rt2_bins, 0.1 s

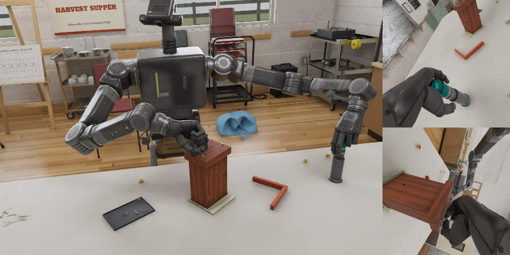R 501 55 203, 71 49 -50, -57 82 -1, 0, tips 17 37 107, 19 57 108, 6 43 74, -10 40 66, -21 39 59. L 451 559 130, 3 -3 -100, -65 76 -5, 52, tips 15 -14 124, 24 -80 125, 6 -81 125, -10 -40 66, -21 -39 59. Base. Camera 1331 -71 654, -91 10 -40, 13 99 -5

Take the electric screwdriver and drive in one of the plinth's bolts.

0 128 128 128 128 128 128 255 128 128 128 128 128 128 128 128 128 128 128 128 128 128 128 128 128 128 128 128 128 138 128 126 128 128 130 128 128 130 128 128 128 128 128 128 128 128 128 128
